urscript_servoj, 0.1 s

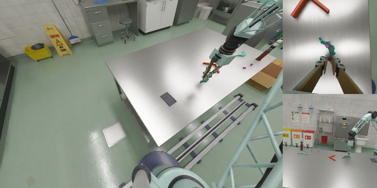R joints -12 45 91 0 45 -134, 861 175 62, 0 0 -100, -55 -83 0, 17. Torso joints 8. Base. Head 38 56. Camera 36 254 666, 44 35 -83, 62 -79 0
servoj([-0.2071, 0.7834, 1.5850, 0.0048, 0.7773, -2.3473])
rq_move(231)
set_torso([0.008])
set_base([0.000, 0.000, 0.0000])
set_head([0.6657, 0.9740])

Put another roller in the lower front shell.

servoj([-0.2054, 0.7830, 1.5861, 0.0051, 0.7765, -2.3491])
rq_move(242)
